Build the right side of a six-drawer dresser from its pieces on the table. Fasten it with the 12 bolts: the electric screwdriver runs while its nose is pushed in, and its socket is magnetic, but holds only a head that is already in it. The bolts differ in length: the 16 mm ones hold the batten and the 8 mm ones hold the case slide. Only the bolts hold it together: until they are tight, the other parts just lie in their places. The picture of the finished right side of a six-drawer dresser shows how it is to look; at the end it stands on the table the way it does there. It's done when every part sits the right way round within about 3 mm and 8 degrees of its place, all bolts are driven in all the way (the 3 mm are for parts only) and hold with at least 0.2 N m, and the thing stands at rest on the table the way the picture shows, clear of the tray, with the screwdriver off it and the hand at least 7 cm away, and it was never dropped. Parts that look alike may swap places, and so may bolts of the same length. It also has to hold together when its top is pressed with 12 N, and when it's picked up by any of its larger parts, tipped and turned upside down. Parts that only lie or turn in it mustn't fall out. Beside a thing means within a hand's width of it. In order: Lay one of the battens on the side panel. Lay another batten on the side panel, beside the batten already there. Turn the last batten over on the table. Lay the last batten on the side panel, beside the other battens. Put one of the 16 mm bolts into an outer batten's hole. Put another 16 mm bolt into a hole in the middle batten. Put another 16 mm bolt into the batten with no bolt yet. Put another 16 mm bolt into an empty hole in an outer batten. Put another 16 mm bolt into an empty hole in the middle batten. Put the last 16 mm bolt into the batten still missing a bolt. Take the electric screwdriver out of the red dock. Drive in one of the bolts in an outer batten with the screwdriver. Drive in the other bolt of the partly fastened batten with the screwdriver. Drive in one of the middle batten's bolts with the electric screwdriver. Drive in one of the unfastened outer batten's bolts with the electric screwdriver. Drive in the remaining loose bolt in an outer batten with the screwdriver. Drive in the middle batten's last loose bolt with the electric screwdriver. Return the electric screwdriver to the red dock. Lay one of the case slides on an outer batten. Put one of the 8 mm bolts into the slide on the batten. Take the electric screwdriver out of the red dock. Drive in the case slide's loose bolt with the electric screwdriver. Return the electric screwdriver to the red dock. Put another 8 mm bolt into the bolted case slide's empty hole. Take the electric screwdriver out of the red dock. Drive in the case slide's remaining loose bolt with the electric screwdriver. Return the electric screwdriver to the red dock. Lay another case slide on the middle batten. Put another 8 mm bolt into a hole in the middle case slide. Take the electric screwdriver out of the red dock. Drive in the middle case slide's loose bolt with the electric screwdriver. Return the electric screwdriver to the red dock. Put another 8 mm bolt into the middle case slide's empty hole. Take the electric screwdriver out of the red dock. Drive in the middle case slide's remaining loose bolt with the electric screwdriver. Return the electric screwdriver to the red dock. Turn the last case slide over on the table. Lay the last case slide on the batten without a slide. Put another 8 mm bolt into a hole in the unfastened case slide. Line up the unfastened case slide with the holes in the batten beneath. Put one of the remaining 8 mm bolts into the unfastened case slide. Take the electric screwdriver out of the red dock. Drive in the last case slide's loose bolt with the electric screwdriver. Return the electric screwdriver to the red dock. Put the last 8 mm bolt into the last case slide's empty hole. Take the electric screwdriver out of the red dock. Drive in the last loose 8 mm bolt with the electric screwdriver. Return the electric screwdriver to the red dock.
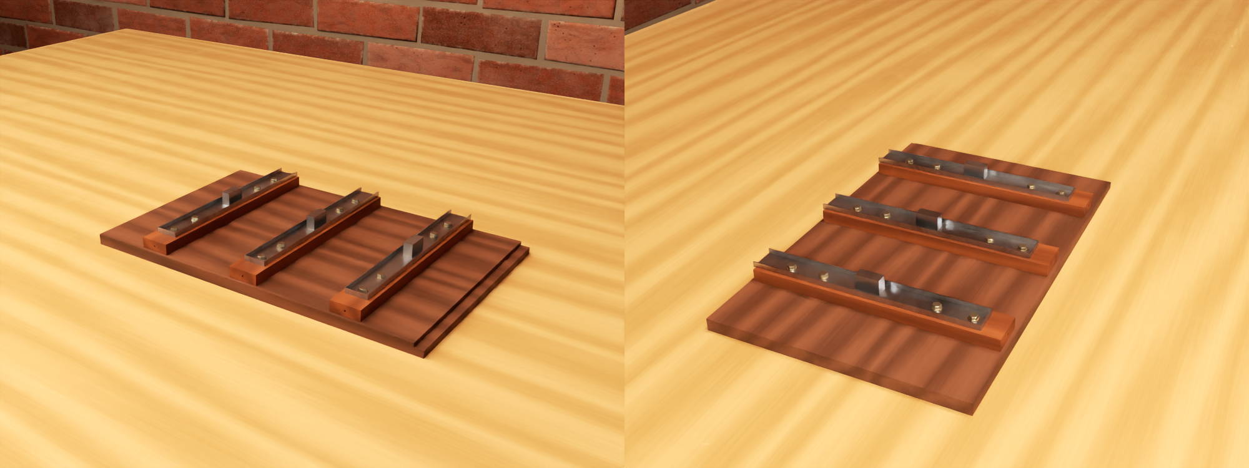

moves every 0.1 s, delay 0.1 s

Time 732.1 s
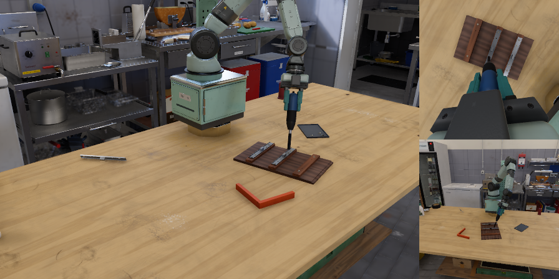C523 R580617594492592462401496509035e553494652

R508464532502491500500e461474507
R512471541504488499500
R513477547504486500500
R512480550504485500500
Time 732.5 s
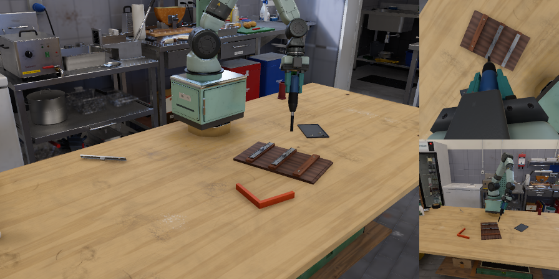C523 R583604606498593464400496497035e541486654

R513486551505484500500
R514490552505484501500e487494498
R516493553504484501500e493497494
R517494552504484500500
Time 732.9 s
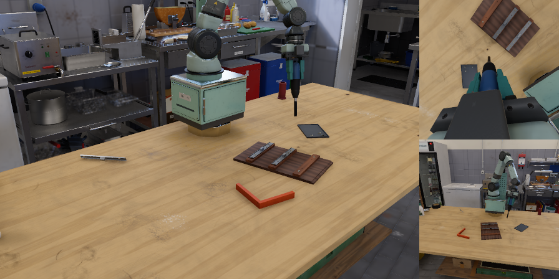C523 R589597632505596472405496470035e531481655

R516496552505484501500e503501502
R514497552505485502500
R515499552504485501500
R516501552504485501500
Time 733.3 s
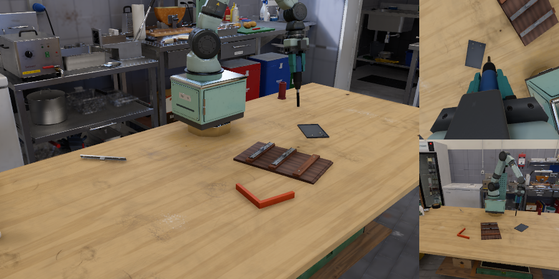C523 R596596654509598480414497449035e533482657

R515502550504486502500
R514500553504487502500
R512499554503487502500
R512500553503488502500
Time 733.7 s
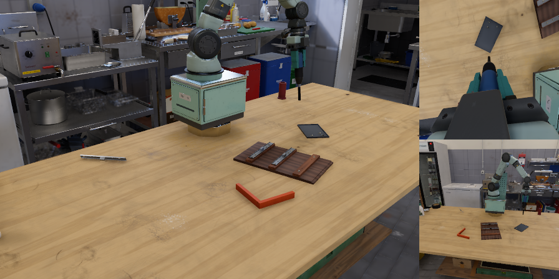C523 R602597677510599487427498432035e540486663

R511500552503489502500
R510498552502489502500
R508497554502489502500
R506498555503489501500
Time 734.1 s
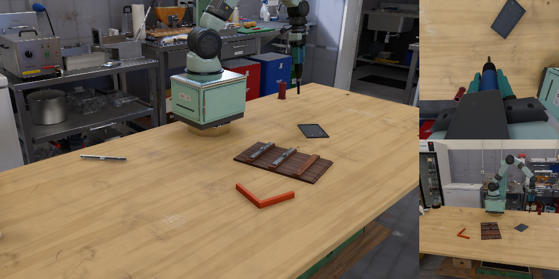C523 R607597700508599492440498420035e546492670

R503499553502490501500
R502499554502490502500
R500499553502490502500
R498499554502491502500
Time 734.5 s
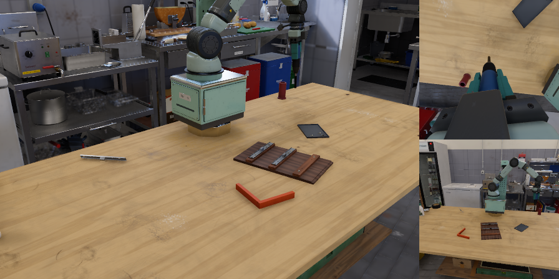C523 R608596723506600496452499412035e552499680

R498499555502491502500
R499499553502491502500
R498501551501492502500
R496502553501492502500
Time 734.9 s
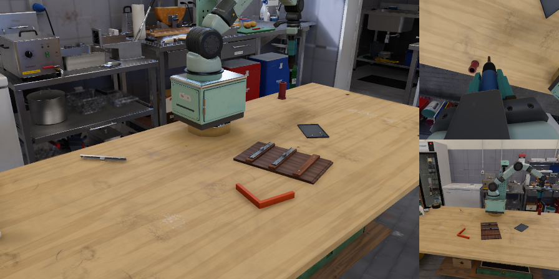C523 R607596747503600498465499406035e556510692

R495504546501493501500
R495504539502494501500
R496507527502496501500
R498509515501498500500
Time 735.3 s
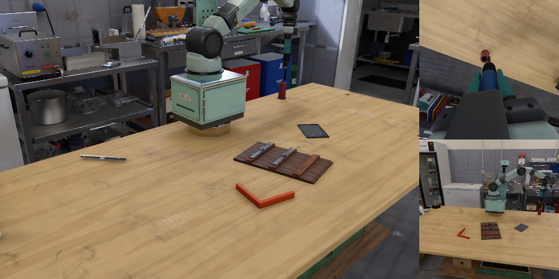C523 R605599766501600500474500403035e557521703

R499507506
hold
hold
hold
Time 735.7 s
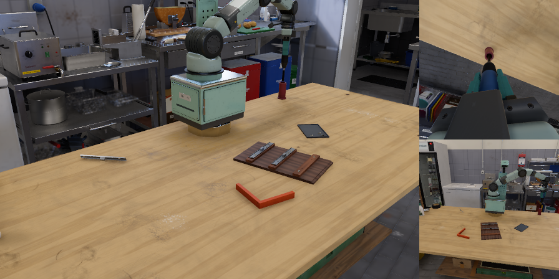C523 R604601768501600500475500403035e557522704

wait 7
R500501500
R500508500
R499517500499499500500
R498523500
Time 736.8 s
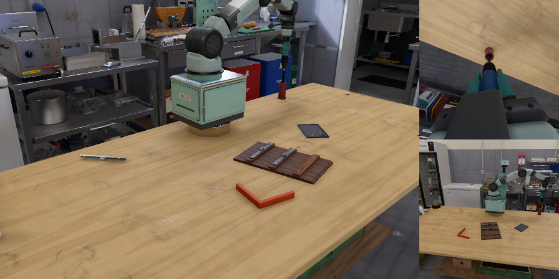C523 R604604768501600500475500403035e558524704

R499527500
R500528499
R501526499
R501522499
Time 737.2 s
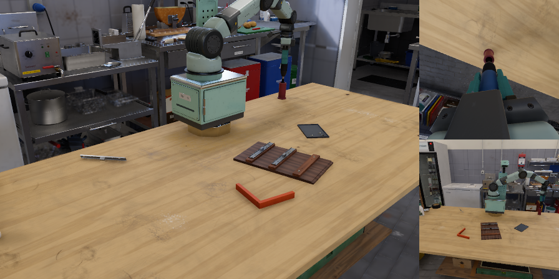C523 R604616768501600499476500403035e560529706

R501517499
R500513500
R499509500
R499504500
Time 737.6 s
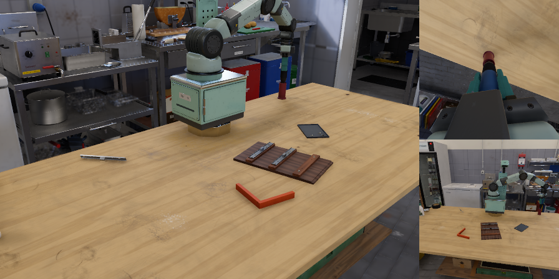C523 R604623768501600499476500403035e560532707

hold
hold
hold
R500500499499500500521
R500501499
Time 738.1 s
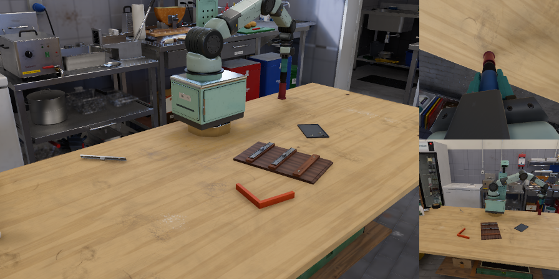C523 R604624768501600500476500403039e560532707

hold
hold
hold
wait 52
R500497500
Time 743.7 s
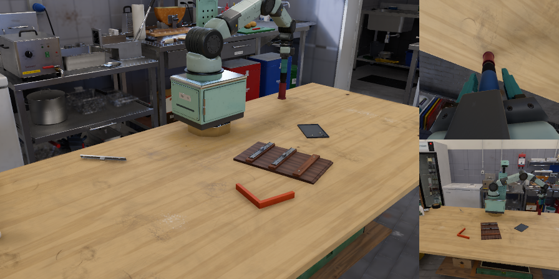C523 R604624768501600499476499403056e560532707

R500488500
R501476500
R501465500
R501458497501502500470
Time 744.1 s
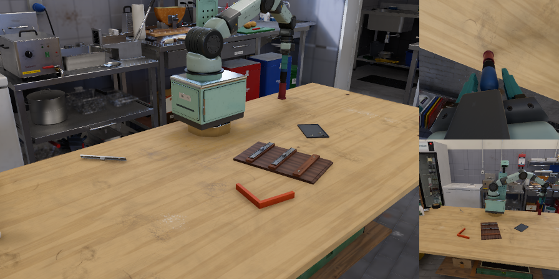C523 R604615768501600499476500403056e559527706

R504461485501508500500
R507469472500514500500
R509481461500518500500
R510490455501521500500
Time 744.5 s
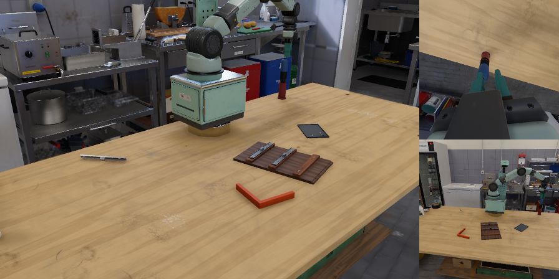C523 R607601757502600500458501409026e557515697

R510496454501522500500
R510498454501523500500
R509501455501524500500
R509502456501524500500
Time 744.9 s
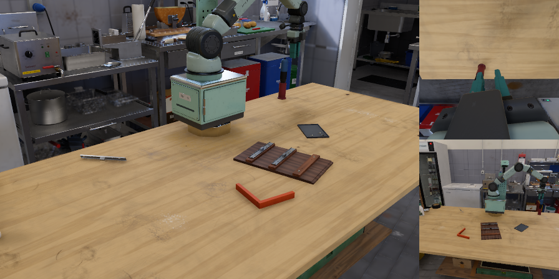C523 R611600737502600502430503429026e556506687

R508503456501524500500e498486478
R506503456501524500500
R505505457501524500500
R506505459501525499500
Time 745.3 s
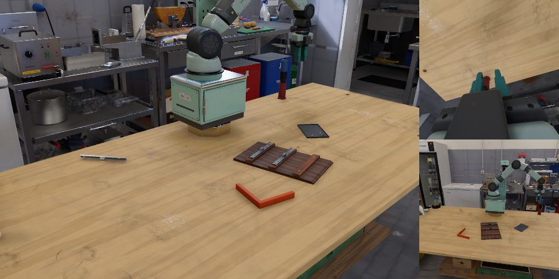C523 R614602718503600503409504459026e555500678

R506504459501526499500
R506503461502525500500
R506504460502525500500
R506506459501526500500
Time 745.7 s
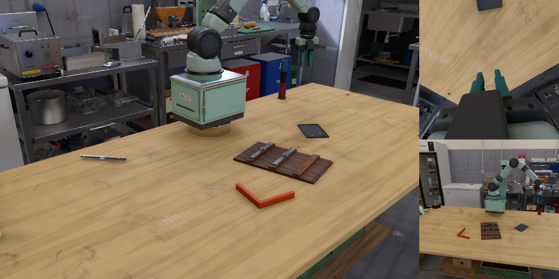C523 R617604700505600504400505497026e553497672

R505507458501526500500
R505507458501526500500
R506509459502526499500
R506512459502526499500
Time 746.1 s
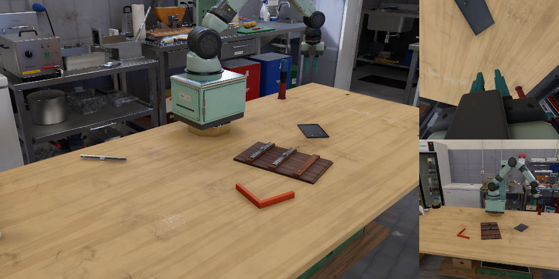C523 R619607682507600504407505536026e554496667

R506514458502526500500
R506515459502526500500
R506518461501526500500
R506521465501524500500
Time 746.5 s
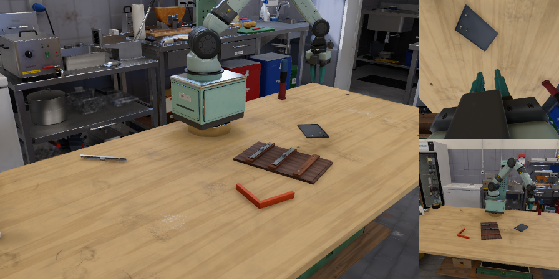C523 R622614664509600504428504569026e558499662

R506525465502524499500
R504528464502524499500
R503532466501522499500
R503537470501520499500
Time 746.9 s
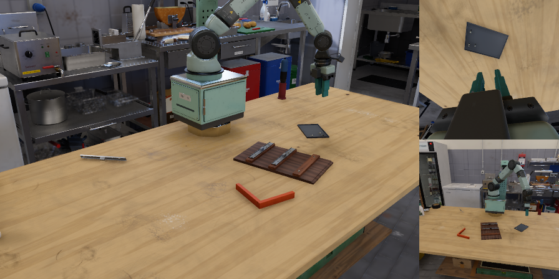C523 R624626649511599503457502590026e566505657

R502541476502516499500
R502543480501513500500
R502540485500509500500
R502536490500506500500
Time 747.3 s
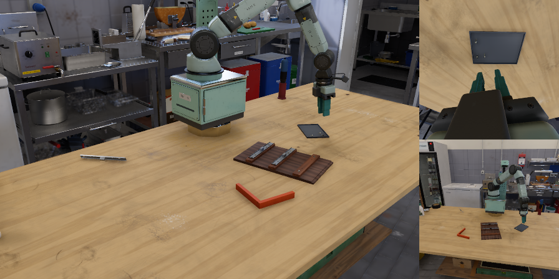C523 R625645640511599502476501597026e576518651

R501526496501503499500
R501519499
R501512501
R501509500
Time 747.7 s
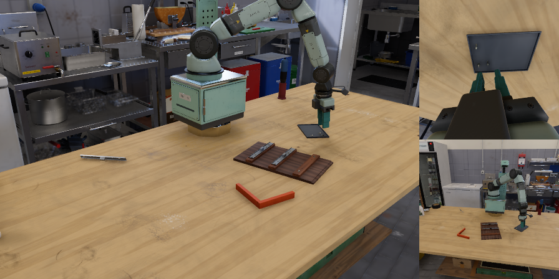C523 R626654639512599502479500598026e580524648

R500509499
R500509499
R501505500
hold
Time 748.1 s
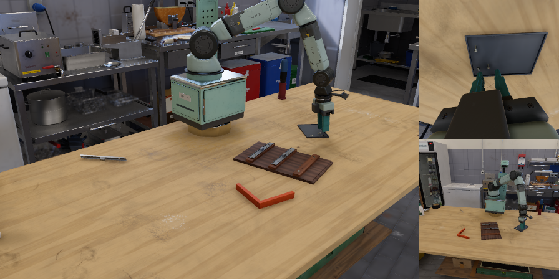C523 R626657638512599502479500598026e581527647

hold
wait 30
R500500500500501500486
hold
hold
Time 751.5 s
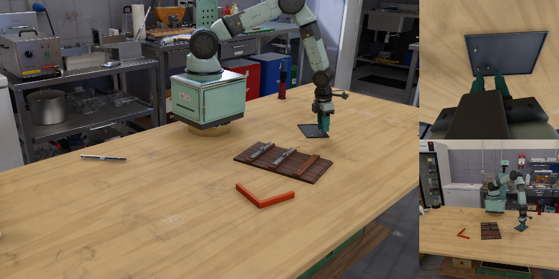C523 R626657639512599502479500598026e581527648

hold
hold
hold
R500501500
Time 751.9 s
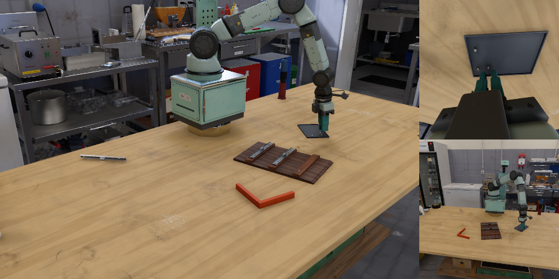C523 R626657639512599502480500598012e581527648

R500504500500501500500
R501506500500503500500
R501506500
R501506500
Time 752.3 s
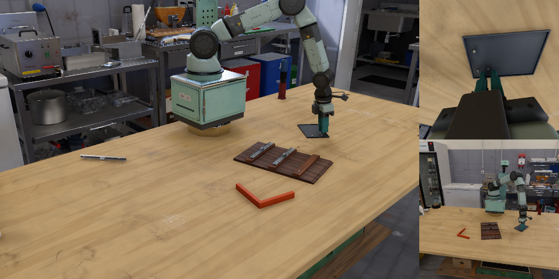C523 R626659639512599502482500598012e582529648

hold
hold
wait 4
R499501500
hold
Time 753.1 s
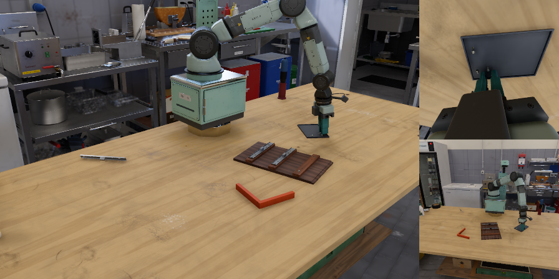C523 R626660639512599502482500598012e582530648

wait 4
R500500500500500500496
hold
R500500500500500500496
R500500500500500500497
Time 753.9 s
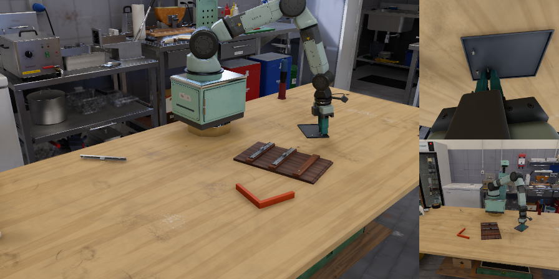C523 R626660639512599502482500598006e582530648

R500500500500500500497
hold
hold
R500500500500500500504
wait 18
R500497500
R499489499
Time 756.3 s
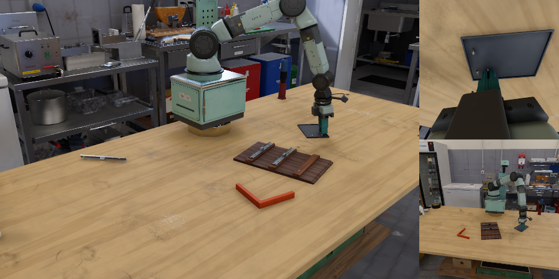C523 R626660639512599502482500598005e582529648

R496480495502500500500e491483488
R488478484506498499500
R479480473510497497500
R473485467513497495500
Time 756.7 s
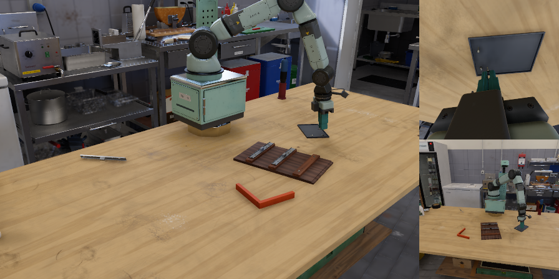C523 R622652634514599508480495598005e576521633

R471489465514496493500
R470493464514496491500
R470495467514496489500
R470495467513497487500
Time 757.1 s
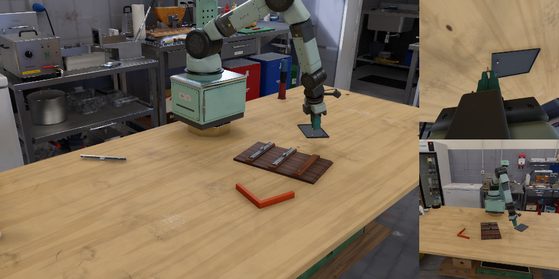C523 R609648619523593528474478594005e556521595

R471495469512498486500
R469496466511498484500
R470498465510498483500
R470498463509499481500
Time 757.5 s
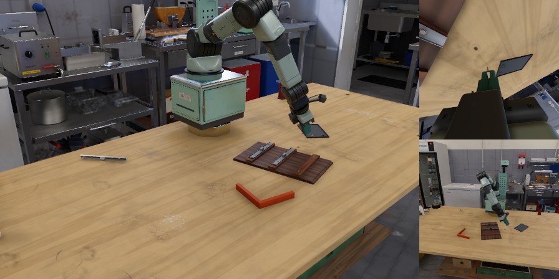C523 R596646605541580544464470588005e524533568

R471497462508500479500
R472496464507501478500
R472497466505502478500
R472497465503503477500
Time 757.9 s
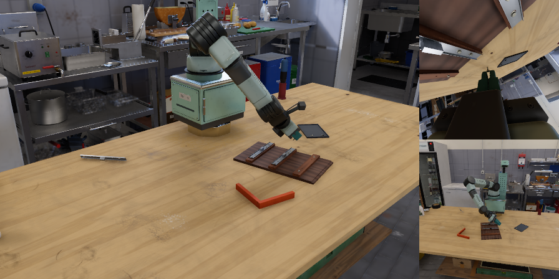C523 R584645590563558552455473585005e489552559

R473497464501504476500
R475497464500505477500
R476498465499506478500
R477502469498506480500
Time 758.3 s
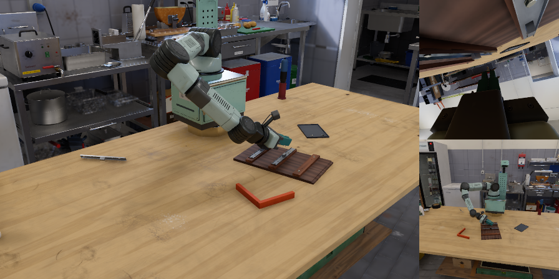C523 R573643574582532548453488588005e464573564

R480507475497505484500
R486511482498504489500
R492514490499502494500
R497513496
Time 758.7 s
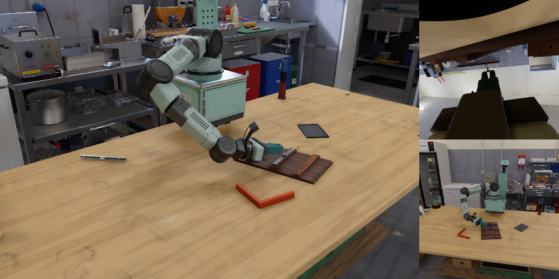C523 R565646564590515541458501591005e457586569

R500511499500500499500
R501506500
hold
hold
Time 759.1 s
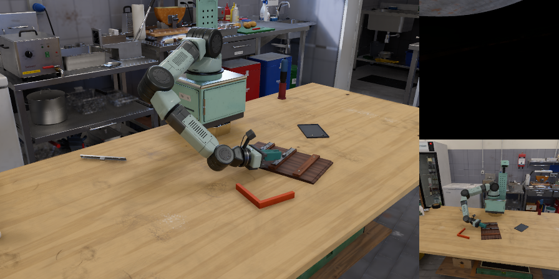C523 R565650564590514541458502591005e458589570

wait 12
R500501500
R500503501499500501500
hold
hold
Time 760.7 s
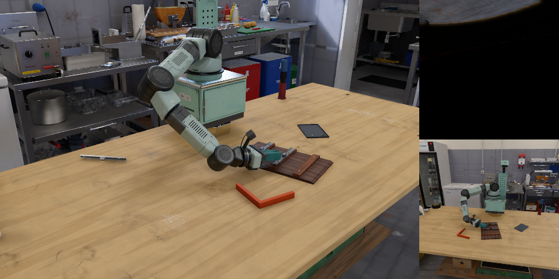C523 R565651564590515541458502591005e458588569

hold
R501501500
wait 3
R499501500
hold
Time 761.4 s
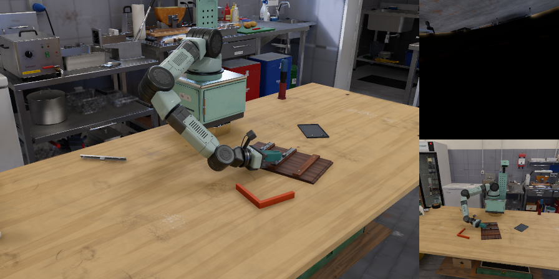C523 R565651564590515541458502591005e458589569

R500501500
hold
hold
R500501500
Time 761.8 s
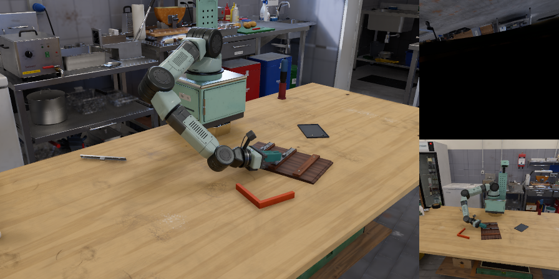C523 R565652564590515541458502591005e458589569

hold
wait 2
R500501500
hold
hold
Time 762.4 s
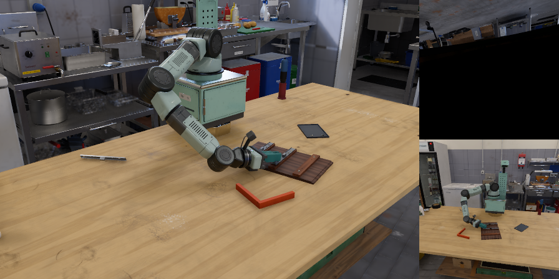C523 R565652564590515541458502591005e459589569

hold
R500501500
hold
hold
hold
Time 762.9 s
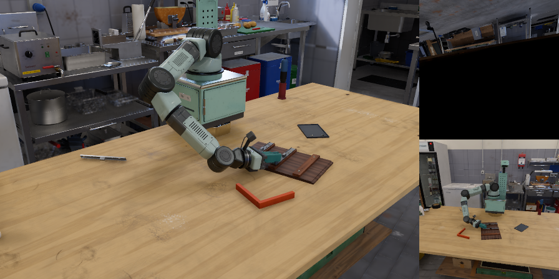C523 R565652564590515541458502591005e459590570

R500501500
hold
hold
hold
